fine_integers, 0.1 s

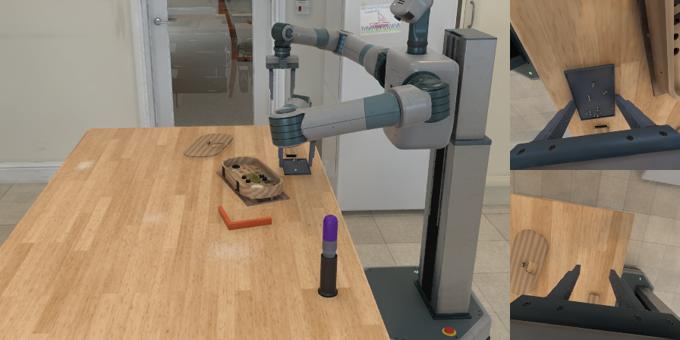R 453 -476 941, 0 1 -100, -100 0 0, 70. L 429 -123 782, 0 -37 -93, 100 0 0, 96. Base. Camera 646 1947 1562, -3 -93 -36, -100 4 -1
45287,-47559,94115,-22160,22163,13,6964,42913,-12308,78168,20121,20147,-3912,9584,0,0,0

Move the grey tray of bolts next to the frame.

45261,-47566,94118,-22162,22167,-1,6964,42887,-12224,78168,20122,20138,-3917,8975,-7,-2,-2
